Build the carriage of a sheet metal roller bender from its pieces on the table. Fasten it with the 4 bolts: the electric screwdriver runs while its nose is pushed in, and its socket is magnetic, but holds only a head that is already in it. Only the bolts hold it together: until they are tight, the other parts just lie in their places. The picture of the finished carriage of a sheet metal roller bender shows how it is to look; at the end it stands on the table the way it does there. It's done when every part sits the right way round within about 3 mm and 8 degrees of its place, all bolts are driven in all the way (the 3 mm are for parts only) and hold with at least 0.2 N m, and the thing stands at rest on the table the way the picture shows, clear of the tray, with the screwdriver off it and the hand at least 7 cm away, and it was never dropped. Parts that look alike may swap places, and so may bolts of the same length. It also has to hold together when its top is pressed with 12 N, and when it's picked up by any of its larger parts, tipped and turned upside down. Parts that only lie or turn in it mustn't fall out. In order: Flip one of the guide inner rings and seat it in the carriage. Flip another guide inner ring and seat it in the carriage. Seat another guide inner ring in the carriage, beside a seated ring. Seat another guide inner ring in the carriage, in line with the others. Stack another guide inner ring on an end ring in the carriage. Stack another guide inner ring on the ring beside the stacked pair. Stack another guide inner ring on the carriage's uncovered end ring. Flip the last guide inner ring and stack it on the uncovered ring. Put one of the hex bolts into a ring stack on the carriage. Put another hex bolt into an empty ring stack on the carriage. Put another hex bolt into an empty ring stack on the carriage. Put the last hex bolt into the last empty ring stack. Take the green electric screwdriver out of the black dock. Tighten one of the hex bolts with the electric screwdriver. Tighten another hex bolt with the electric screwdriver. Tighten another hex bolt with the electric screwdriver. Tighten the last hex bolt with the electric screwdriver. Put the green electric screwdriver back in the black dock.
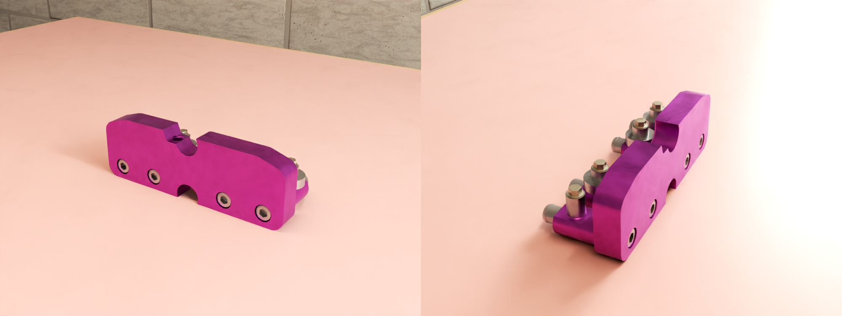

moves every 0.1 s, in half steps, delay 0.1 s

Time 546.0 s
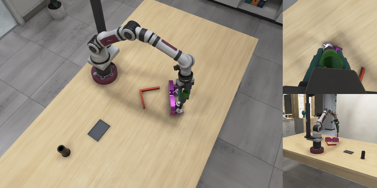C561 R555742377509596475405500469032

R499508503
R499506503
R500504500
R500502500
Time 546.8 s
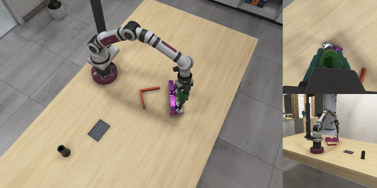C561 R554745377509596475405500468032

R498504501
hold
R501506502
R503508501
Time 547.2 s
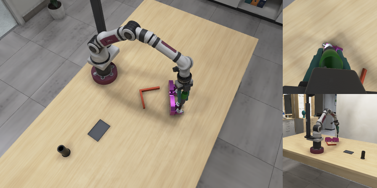C561 R554746377509596475405501469032

hold
R500508500
R500508500
hold
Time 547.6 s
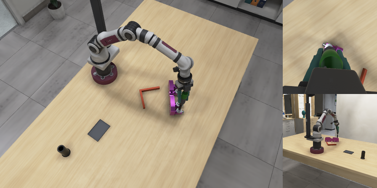C561 R554746377509596475405500468032

hold
hold
hold
hold
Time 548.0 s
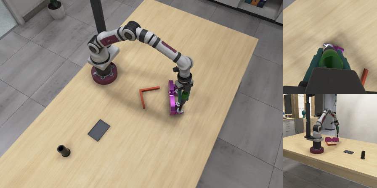C561 R555746377510596475405502468032

hold
hold
hold
hold
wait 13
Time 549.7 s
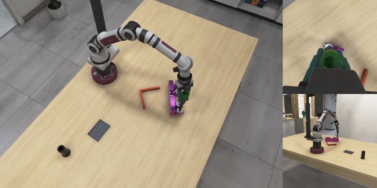C561 R555746377510596475405502468032

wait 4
R497504499
R497500499
R498496501
R498494501
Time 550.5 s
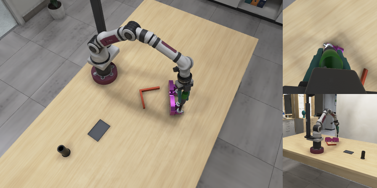C561 R555746377510596475405501468032

R500490500
R502486499
R504486499
R506486498
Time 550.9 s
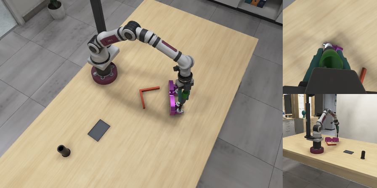C561 R555744377509596475405500468032

R506490498
hold
hold
hold
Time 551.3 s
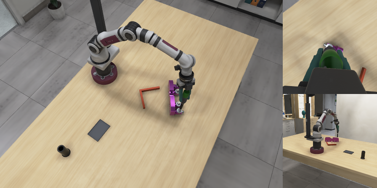C561 R556742377509596475405500468032

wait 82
R500502500
R500506500
R501508502
R501506504
R501504504
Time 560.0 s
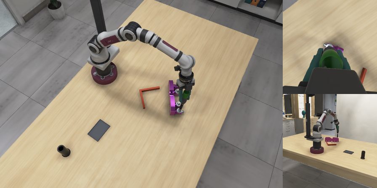C561 R556744377509596475405500469032

R499504503
R498504501
hold
R500502500
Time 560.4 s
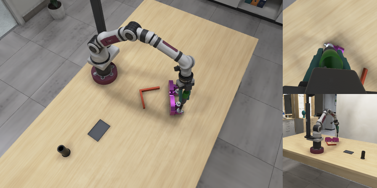C561 R556745378509596475405500468032

R500502500
R499502498
R497502499
R496504499
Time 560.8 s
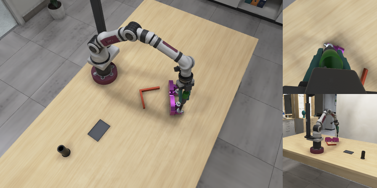C561 R556746378509596475405500468032

hold
R496506499
R495508498
R495508498
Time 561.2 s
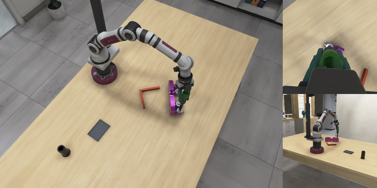C561 R555746378510596475405501468032

R496508499
hold
hold
hold
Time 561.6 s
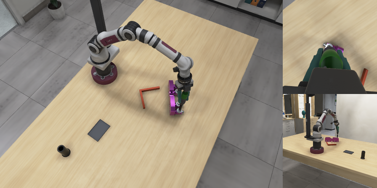C561 R555746377510596475405502468032

hold
hold
hold
hold
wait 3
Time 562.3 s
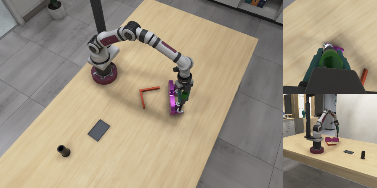C561 R555746377510596475405501469032

hold
hold
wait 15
R498502501
R498496501
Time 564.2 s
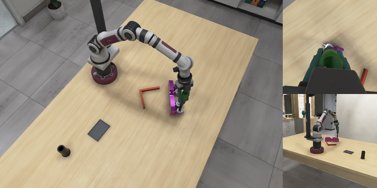C561 R555746377510596475405501469032

R498494501
R500492500
R500488500
R501486497
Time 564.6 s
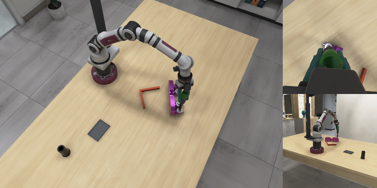C561 R555745377509596475405500468032

R505486496
R505488496
R504492499
R502496499
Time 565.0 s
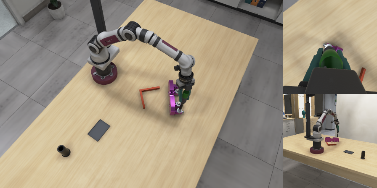C561 R555742377509596475405500468032

hold
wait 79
R501502502
R501508504
R501510504
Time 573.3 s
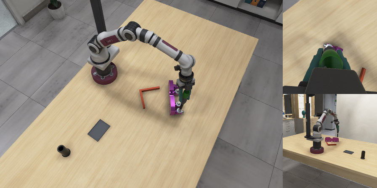C561 R556743377509596475405500468032

R501508502
R501504502
R501504502
R500504500
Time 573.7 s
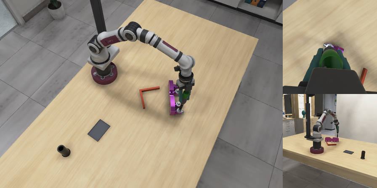C561 R556745377509596475405500468032

R500502500
R500502500
R500502500
R498502501
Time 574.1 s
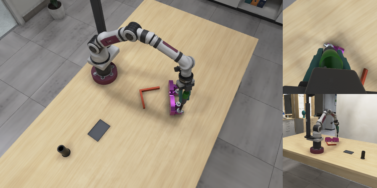C561 R556746377509596475405500468032

hold
R497502499
R497502499
R496504499
